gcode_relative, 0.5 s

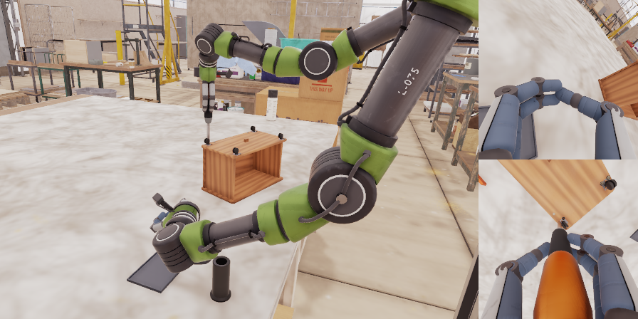R 783 -176 310, 0 0 -100, -68 73 0, 18, tips 0 -17 144, 12 21 146, -12 16 146. L 638 195 96, 82 -40 -42, -16 -86 49, 0, tips 0 5 129, 12 -4 130, -12 -4 131. Base. Camera 69 776 565, 48 -80 -35, -85 -53 4

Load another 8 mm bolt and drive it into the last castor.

T1 G91 G1 X0.6 Y-0.4 Z-3.4 A0.0 B0.0 C0.0 S3.5
T1 M100 (index) 0.0 2.0 0.8
T1 M100 (middle) 0.0 -2.0 -1.1
